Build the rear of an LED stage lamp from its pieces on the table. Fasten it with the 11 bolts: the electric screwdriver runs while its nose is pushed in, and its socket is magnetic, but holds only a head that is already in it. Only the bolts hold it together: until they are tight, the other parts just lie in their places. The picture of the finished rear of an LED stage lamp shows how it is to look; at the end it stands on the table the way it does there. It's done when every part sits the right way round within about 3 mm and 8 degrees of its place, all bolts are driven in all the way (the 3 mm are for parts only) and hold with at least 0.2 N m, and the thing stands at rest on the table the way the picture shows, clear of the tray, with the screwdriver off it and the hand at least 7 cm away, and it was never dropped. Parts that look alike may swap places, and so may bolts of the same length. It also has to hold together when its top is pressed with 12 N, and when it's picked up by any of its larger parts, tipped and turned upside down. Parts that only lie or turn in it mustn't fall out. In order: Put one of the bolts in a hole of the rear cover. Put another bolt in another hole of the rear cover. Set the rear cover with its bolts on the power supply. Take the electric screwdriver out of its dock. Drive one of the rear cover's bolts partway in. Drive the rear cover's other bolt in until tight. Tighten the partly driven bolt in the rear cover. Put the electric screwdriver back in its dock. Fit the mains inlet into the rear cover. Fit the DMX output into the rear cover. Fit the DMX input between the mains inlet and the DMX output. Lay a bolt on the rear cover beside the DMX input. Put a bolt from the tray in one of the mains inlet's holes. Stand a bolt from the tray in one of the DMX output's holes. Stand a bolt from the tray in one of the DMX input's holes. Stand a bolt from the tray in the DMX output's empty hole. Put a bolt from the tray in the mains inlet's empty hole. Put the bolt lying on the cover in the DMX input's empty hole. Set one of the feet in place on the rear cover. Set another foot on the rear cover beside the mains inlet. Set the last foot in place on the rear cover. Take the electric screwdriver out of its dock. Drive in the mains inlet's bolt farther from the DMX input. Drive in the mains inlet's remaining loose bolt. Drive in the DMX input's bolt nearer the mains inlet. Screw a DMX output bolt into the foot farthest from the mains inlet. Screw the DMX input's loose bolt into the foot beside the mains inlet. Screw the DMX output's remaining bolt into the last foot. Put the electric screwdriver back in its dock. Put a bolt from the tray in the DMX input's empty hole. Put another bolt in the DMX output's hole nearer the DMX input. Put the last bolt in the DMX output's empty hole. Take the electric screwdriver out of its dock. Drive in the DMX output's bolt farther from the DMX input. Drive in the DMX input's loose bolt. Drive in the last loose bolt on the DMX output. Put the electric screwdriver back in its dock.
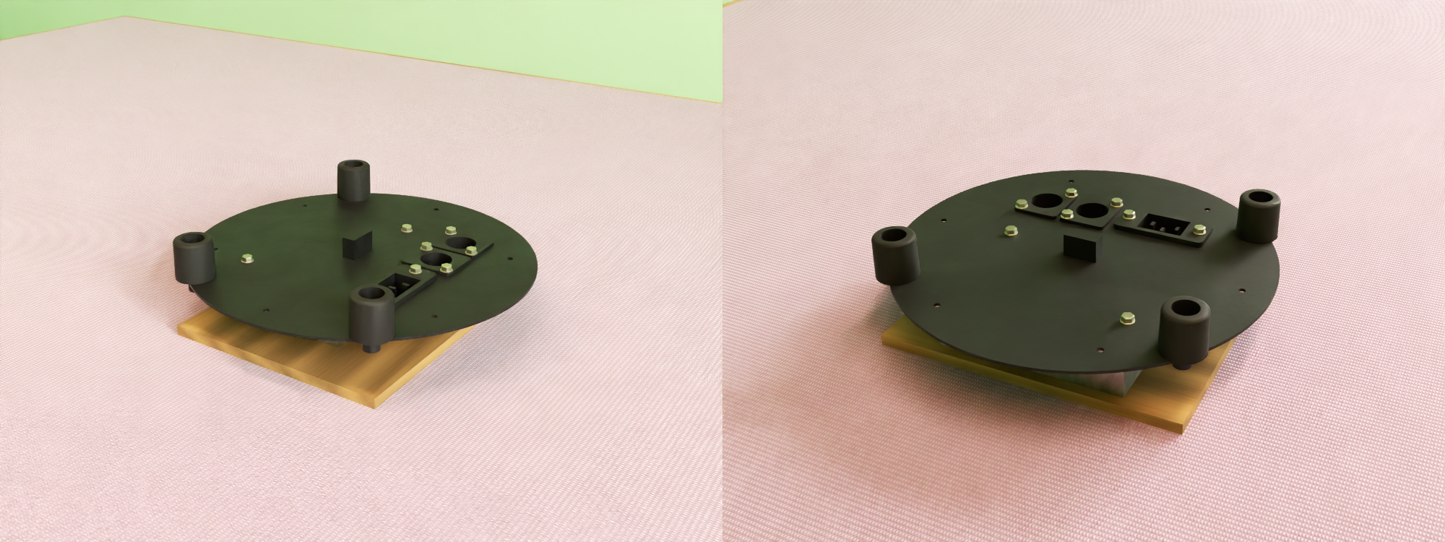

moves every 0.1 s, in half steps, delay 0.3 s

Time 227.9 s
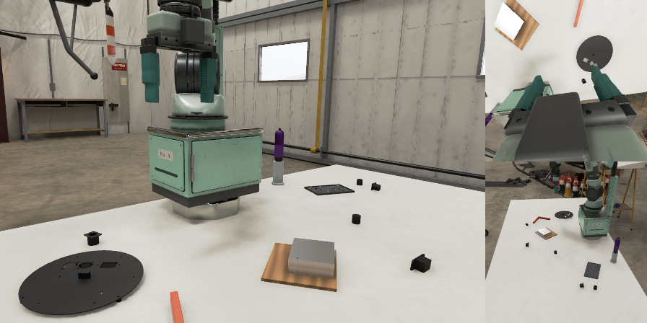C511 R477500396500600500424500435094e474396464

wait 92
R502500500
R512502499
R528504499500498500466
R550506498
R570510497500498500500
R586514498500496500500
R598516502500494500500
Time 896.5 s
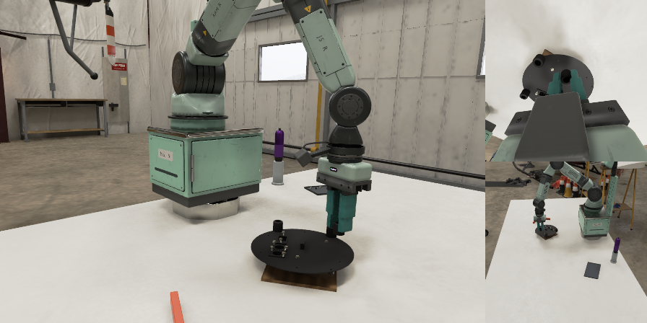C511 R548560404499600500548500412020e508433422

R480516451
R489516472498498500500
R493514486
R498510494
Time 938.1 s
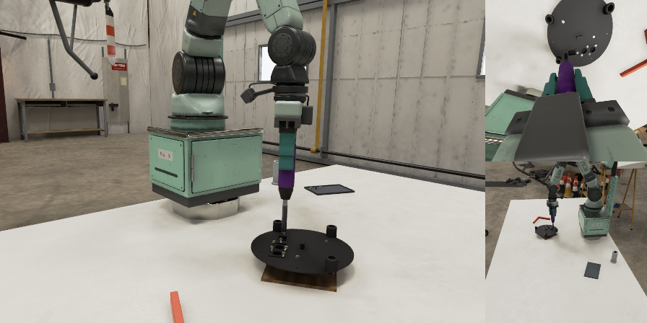C511 R526533424500600499479499402034e495404451

hold
hold
R500506500
R500506500
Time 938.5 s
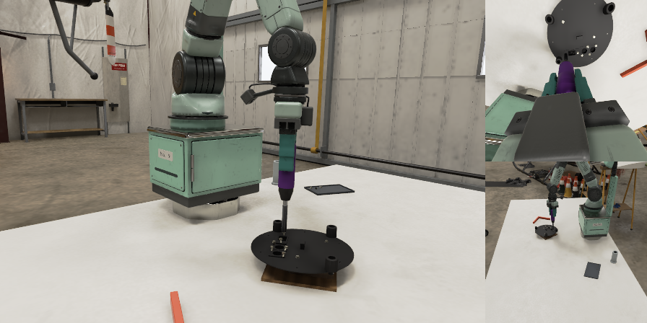C511 R526534424500600500479499402034e495404451

hold
R500506500
hold
hold
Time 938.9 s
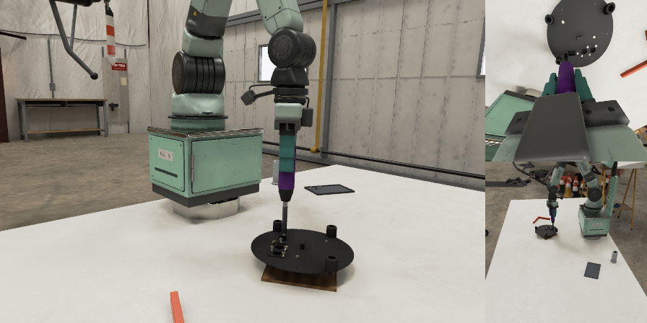C511 R526534424500600500479500402034e495404450

R500506500
hold
R500506500
hold
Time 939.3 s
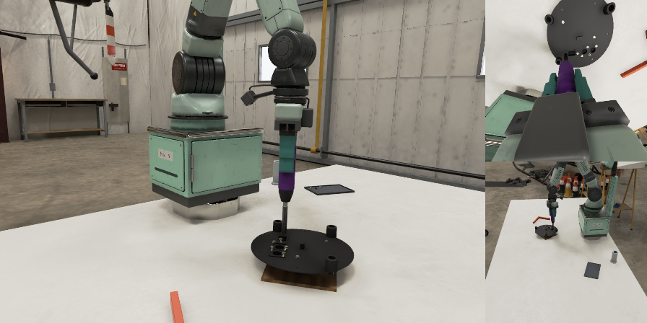C511 R526534424500600500479500402034e496404450

R500506500
hold
R500506500
hold
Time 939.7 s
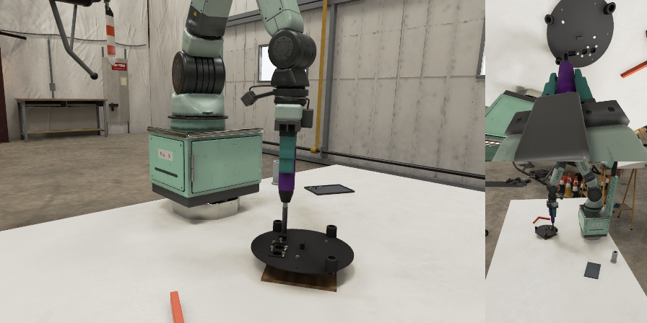C511 R526535424500600500479500402034e496405450

hold
hold
hold
hold
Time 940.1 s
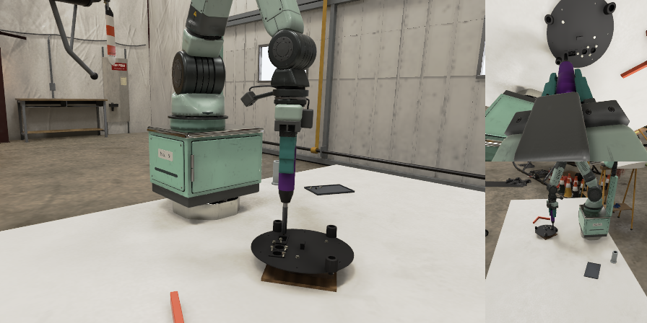C511 R526535424500600500479500402034e496405450

R500506502
hold
R500506500
R500508500
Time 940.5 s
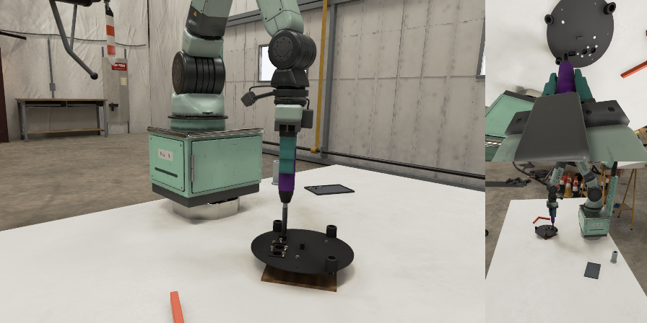C511 R526535424500600500479500402034e496405450

hold
hold
hold
hold
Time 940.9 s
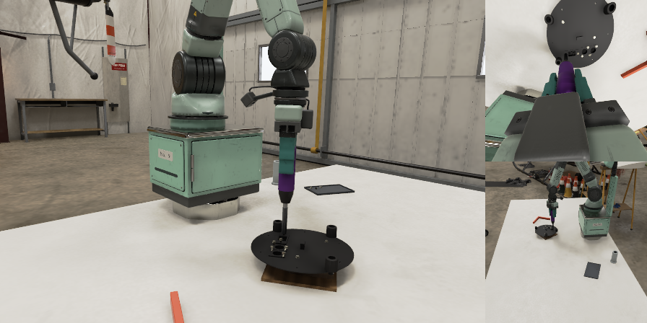C511 R526535424500600500479500402034e496405449

hold
hold
R500508500
hold
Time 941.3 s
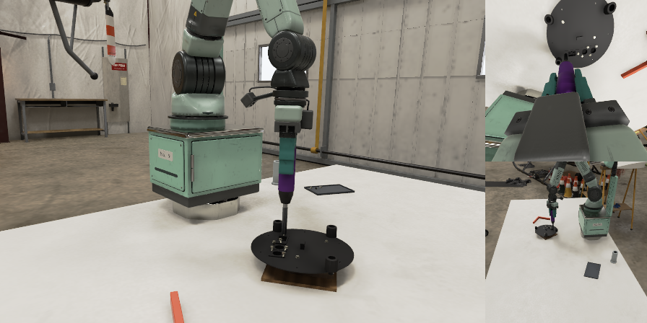C511 R526535424500600500479500402034e496405449

hold
hold
hold
hold
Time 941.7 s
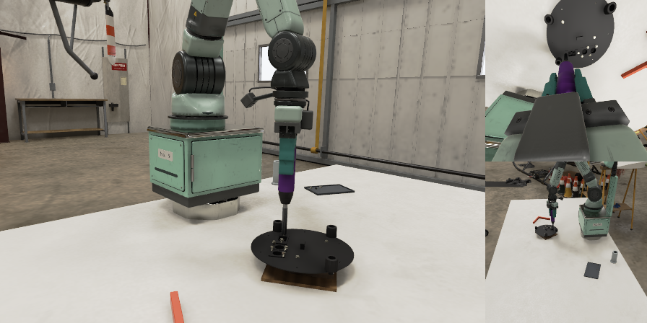C511 R526535424500600500479500402034e496405449

hold
hold
hold
R500508500
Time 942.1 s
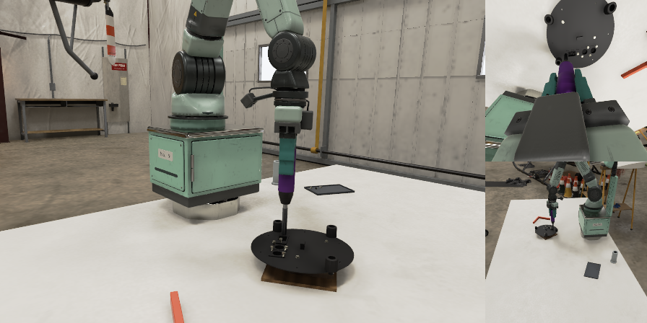C511 R526535424500600500479500402034e496405449

hold
hold
hold
hold
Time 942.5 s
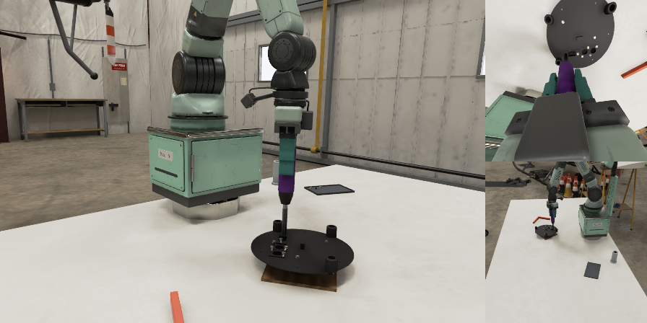C511 R526536424500600500479500402034e496405449

hold
hold
hold
hold
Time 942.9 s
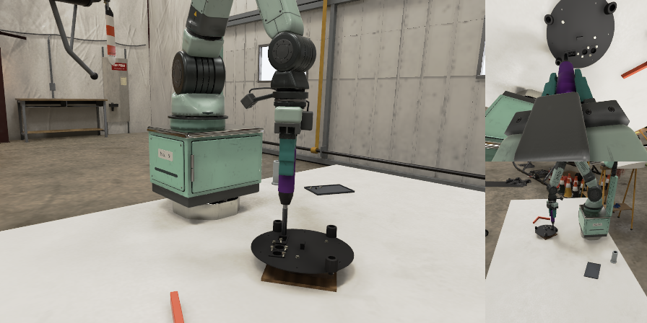C511 R526536424500600500479500402034e496405449

hold
hold
hold
hold
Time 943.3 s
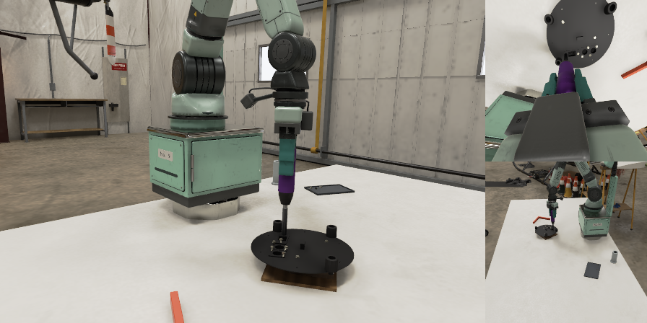C511 R526536424500600500479500402034e496405449

hold
hold
hold
hold
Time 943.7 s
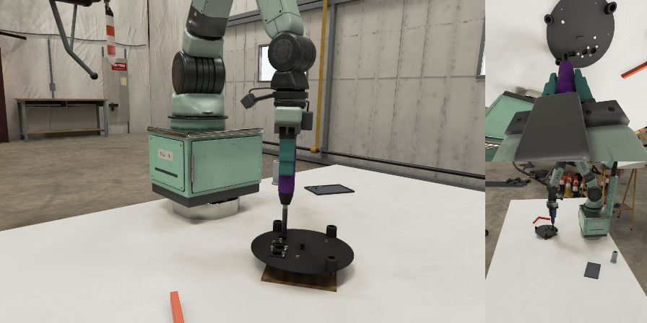C511 R526536424500600500479500402034e496405449

hold
hold
hold
hold
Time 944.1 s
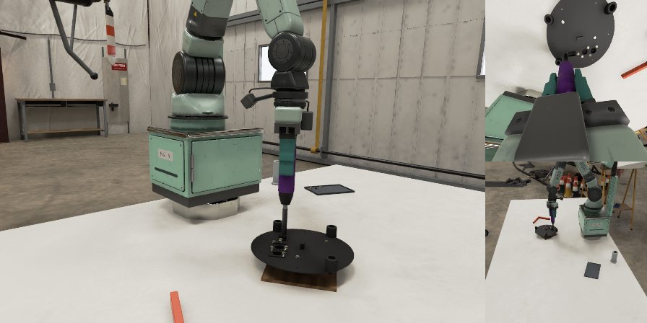C511 R526536424500600500479500402034e496405449

hold
hold
hold
hold
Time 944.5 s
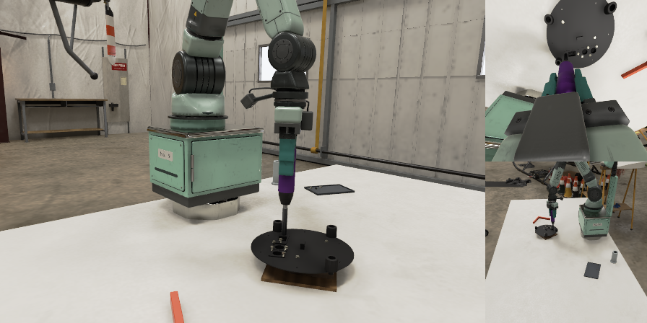C511 R526536424500600500479500402034e496405449

hold
hold
hold
hold
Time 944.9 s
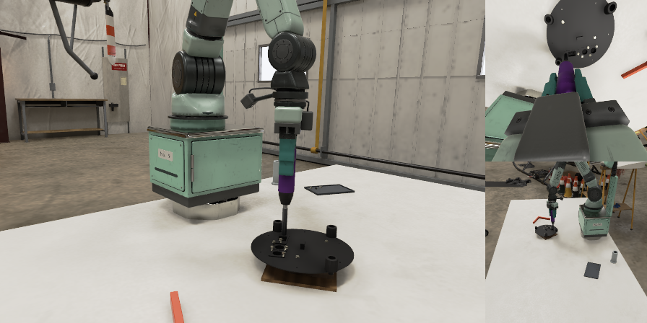C511 R526536424500600500479500402034e496405449

hold
hold
hold
hold
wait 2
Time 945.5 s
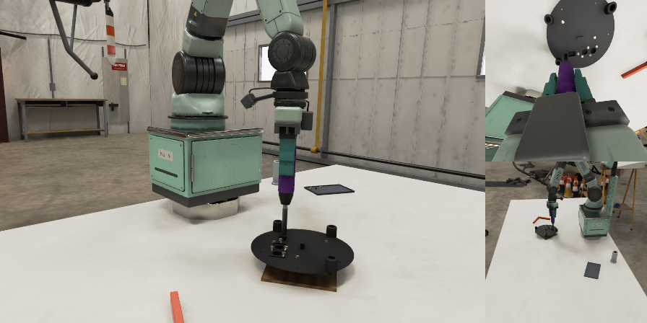C511 R526536424500600500479500402034e496405449

hold
hold
hold
hold
hold
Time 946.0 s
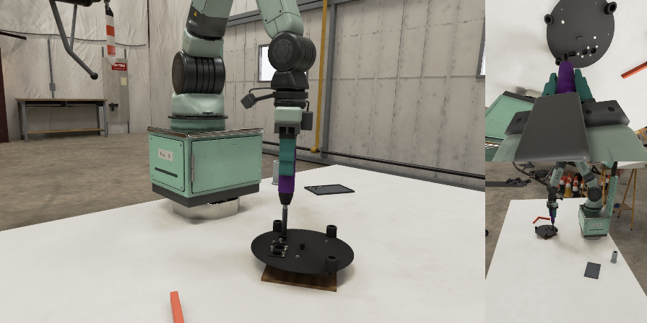C511 R526536424500600500479500402034e496405449

hold
hold
R500504502
R500502502
R500498500
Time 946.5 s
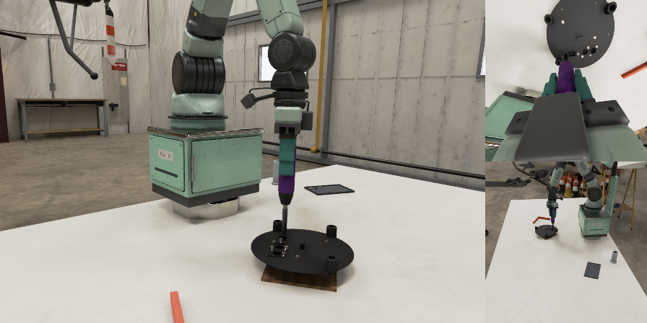C511 R526536424500600500479500402034e496405449

R500488498
R498480494
R495476482
R493478470
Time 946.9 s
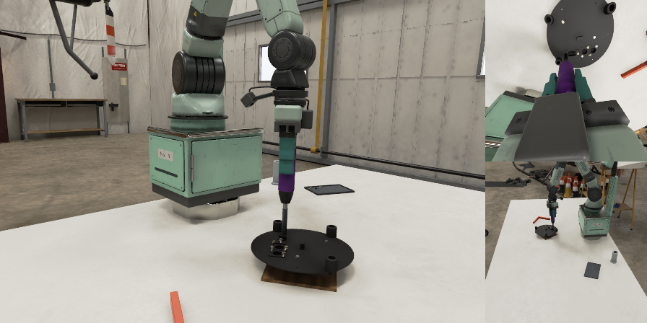C511 R526534424500600500479500402034e495404450

R488488464
R488496462
R491502472
R495504486
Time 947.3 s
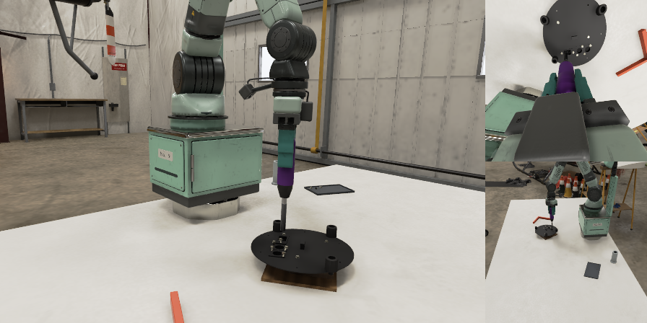C511 R524531418500600500479500402034e492404450

R498504494
hold
R500498500
hold
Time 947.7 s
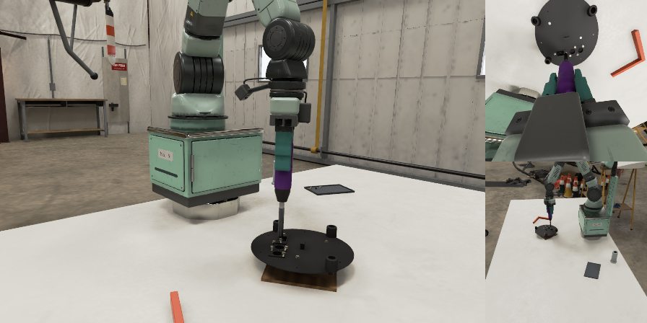C511 R523532414500600500479500402034e492405447

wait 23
R500500500
R500502498
R500502498
R500502500
R500502500
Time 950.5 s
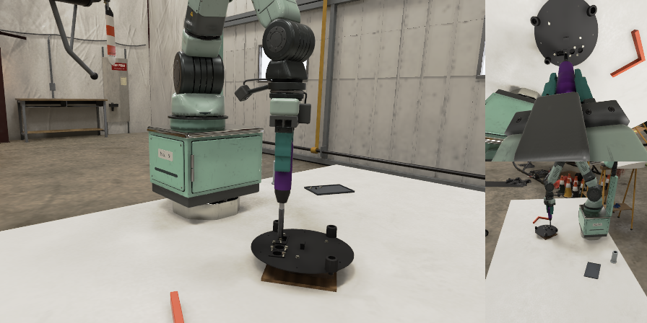C511 R523532414500600500479500402034e492405447

R500504500
hold
R500498500
hold
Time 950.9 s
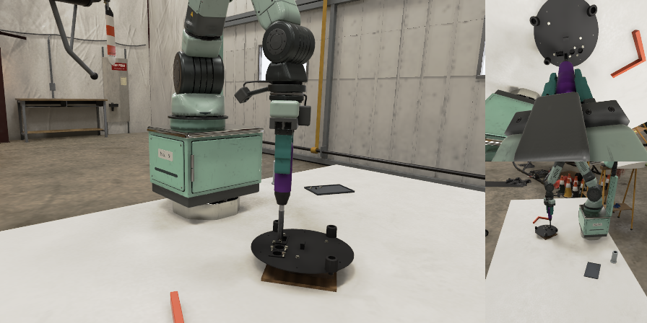C511 R523533414500600500479500402034e492405446

hold
hold
hold
hold
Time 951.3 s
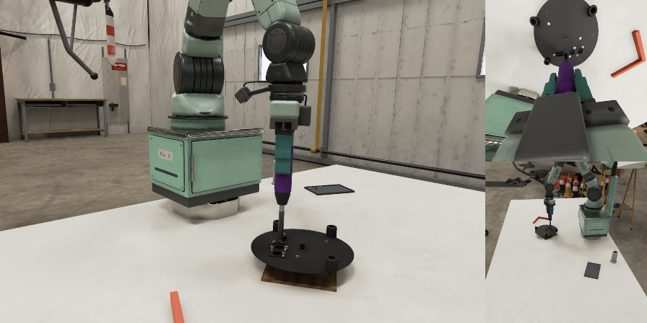C511 R523533414500600500479499402034e492405446

hold
hold
hold
R500500500
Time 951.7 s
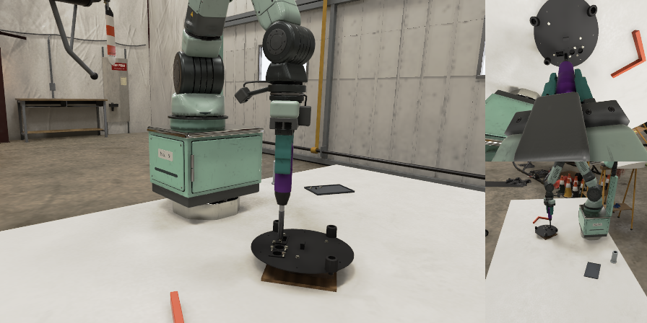C511 R523533414500600500479500402034e492405446

R500504500
R500506500
hold
R498506500
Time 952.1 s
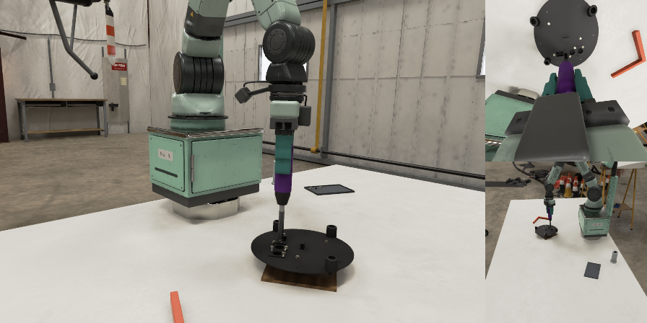C511 R523533414500600500479500402034e492406446

R498504500
R498500500
R500498500
R500498500
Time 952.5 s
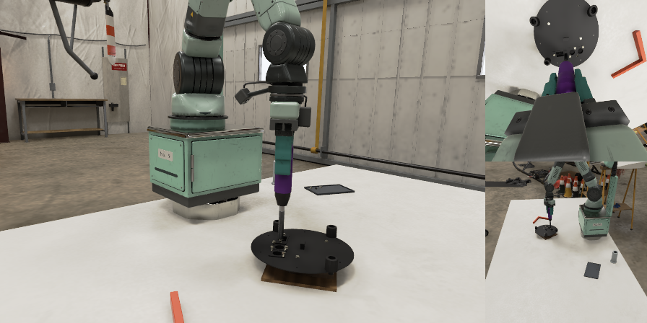C511 R523533414500600500479500402034e492406446

R502498500
hold
R502500500
hold
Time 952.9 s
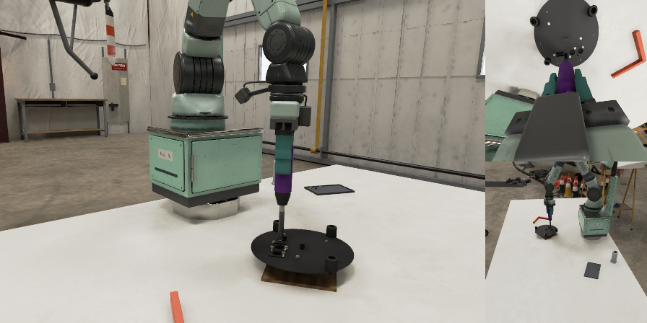C511 R523533414500600500479500402034e492406446

R500502500
hold
hold
hold
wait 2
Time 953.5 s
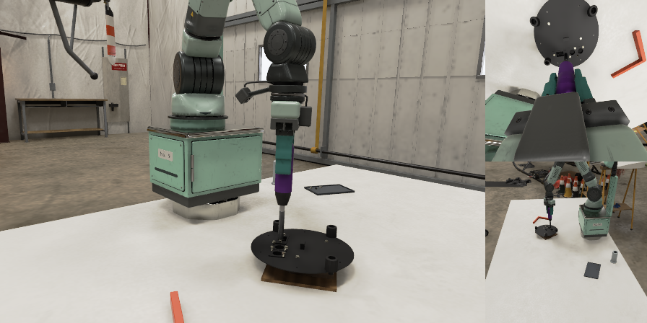C511 R523533414499600500479500402034e493406446

hold
hold
R500498500
R502492500
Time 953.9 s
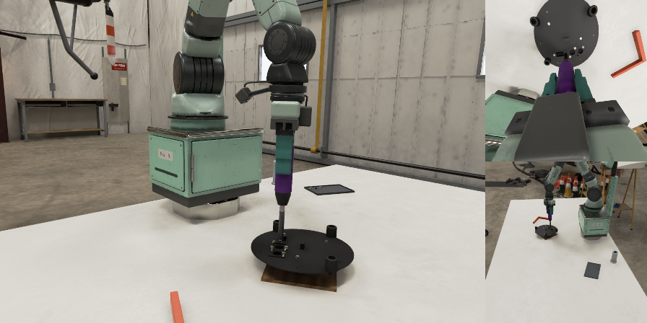C511 R523533414499600500479500402034e493406446

R504486498
R506482498
R508482498
R510486498
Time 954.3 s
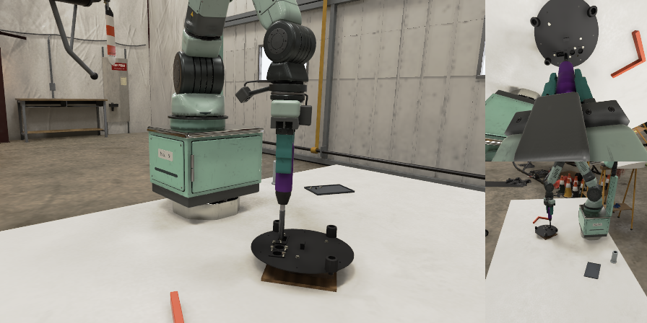C511 R524532414500600500479500402034e492405447

R510492498
R508496500
R504500500
hold
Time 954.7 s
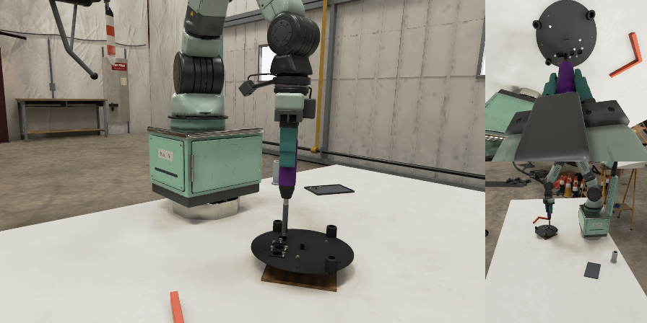C511 R526529414500600500479499402034e492404448

hold
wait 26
R496500502
R492502502
R488504503
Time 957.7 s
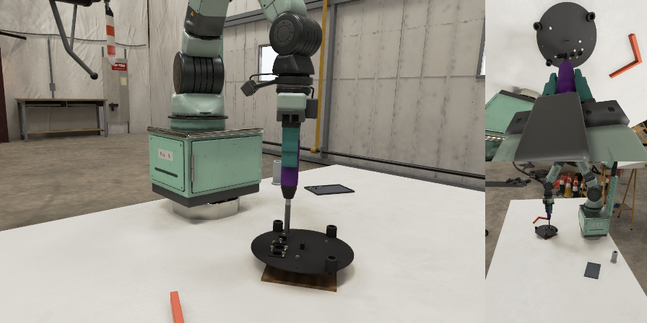C511 R526529414500600500479499402034e492405448

R488506503
R492506502
R494504500
R498502500
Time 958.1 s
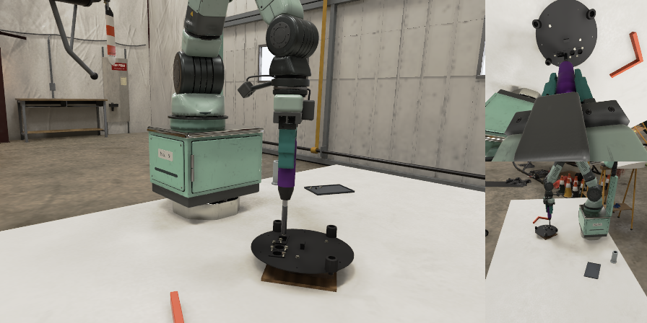C511 R524531414500600500479500402034e492405448

hold
hold
hold
hold
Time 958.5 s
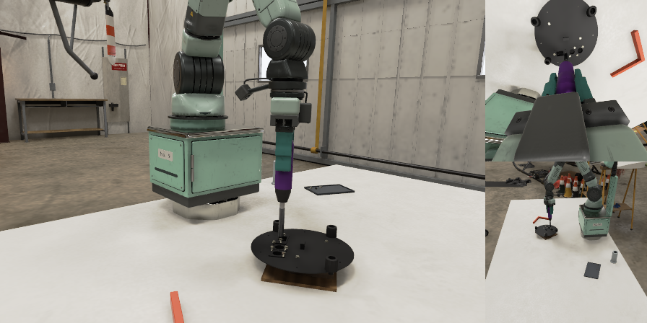C511 R523531414500600500479499402034e492405447

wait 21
R498500500
R498502500
R500502500
R500502500
R500502500
R500504500
R500504500
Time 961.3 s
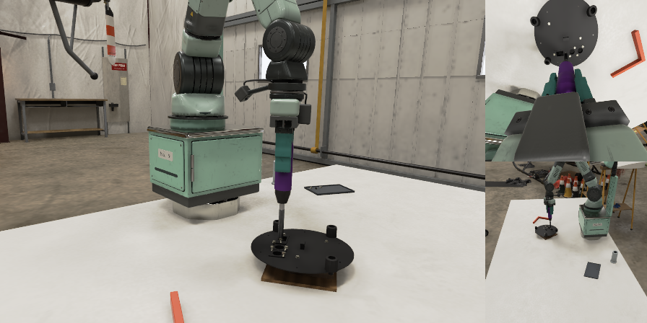C511 R523532414500600500479500402034e492405447

R500502500
R500498500
hold
hold
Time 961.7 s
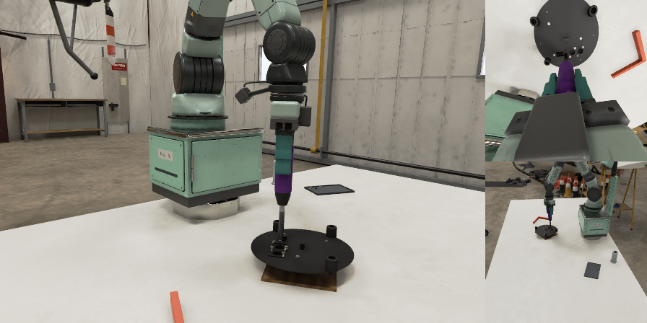C511 R523533414500600500479500402034e493406446

hold
hold
hold
hold
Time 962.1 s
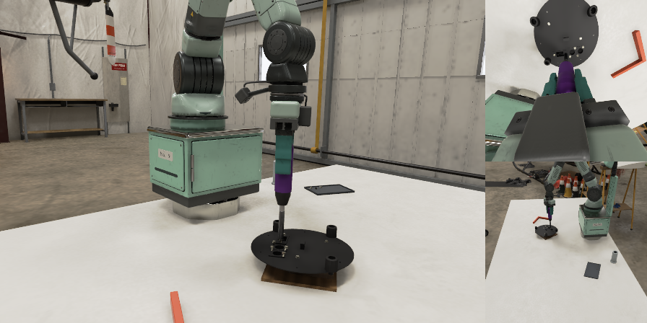C511 R523533414500600500479500402034e493406446

R500500500
R500502500
R500504500
R500506500
R500506500
hold
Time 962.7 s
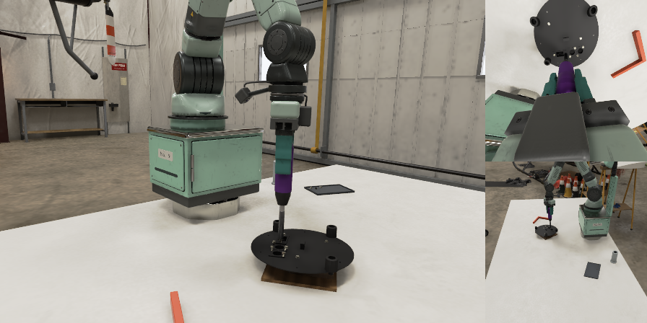C511 R523533414500600500479500402034e493406446

R500502500
R500498500
R500498500
R502498500
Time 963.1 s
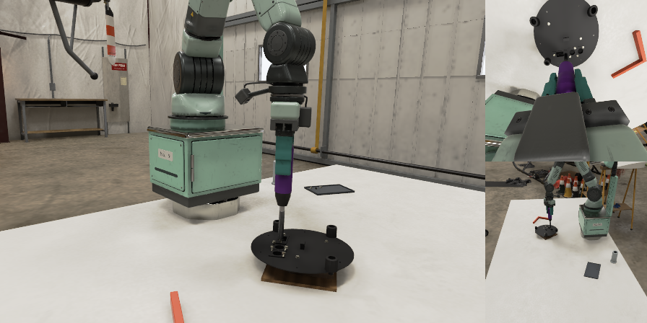C511 R523533414500600500479500402034e493406446

hold
R502498500
R502500500
R502502500
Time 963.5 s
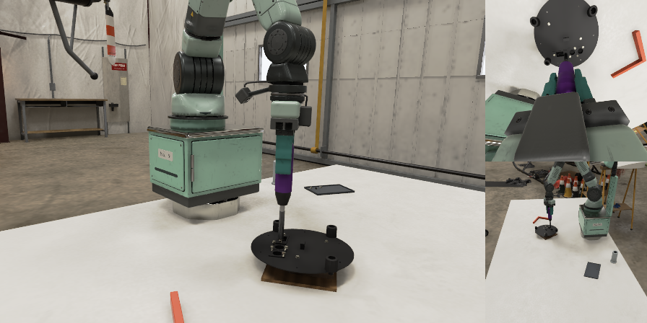C511 R523533414499600500479499402034e493406446

R500502500
hold
hold
hold
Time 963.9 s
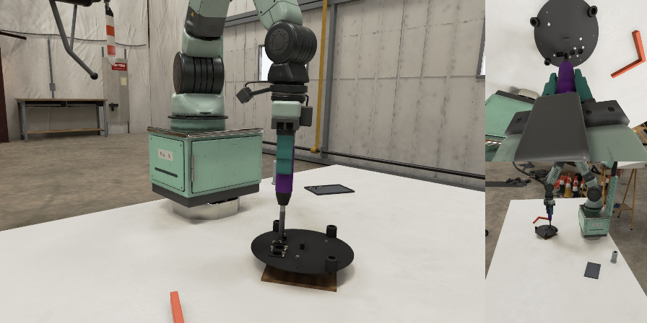C511 R524533414499600500479499402034e493406446

hold
hold
hold
R500500500
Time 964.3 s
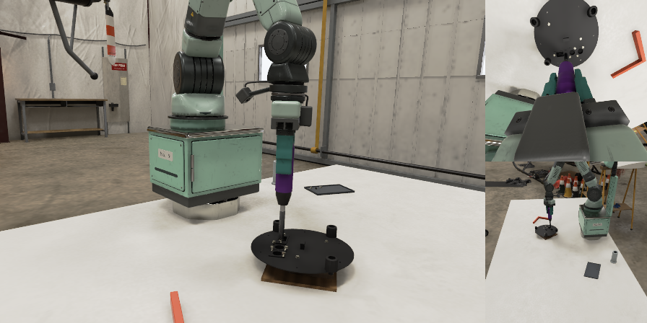C511 R523533414499600500479499402034e493406446

R500496500
R502490500
R506484500
R508482498
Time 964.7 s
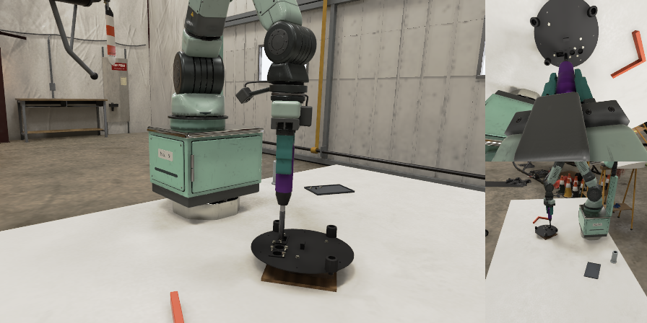C511 R523533414500600500479500402034e493406446

R510484498
R510488498
R508494500
R506498500
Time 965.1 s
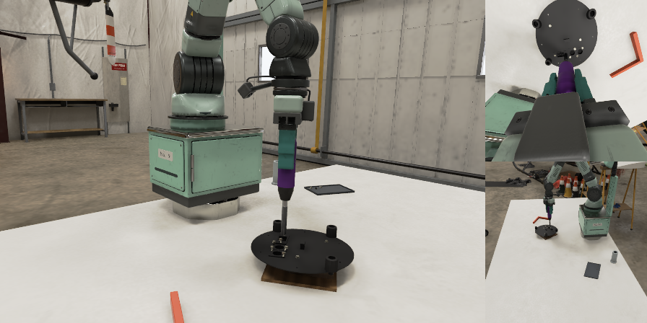C511 R525530414500600499479499402034e492404448

hold
hold
hold
hold
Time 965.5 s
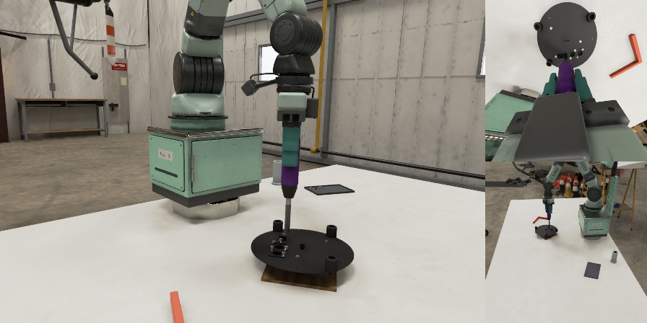C511 R526529414500600500479499402034e492405448

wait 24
R498500500
R494502500
R490504500
R488506503
R488508503
R490506502
R494504500
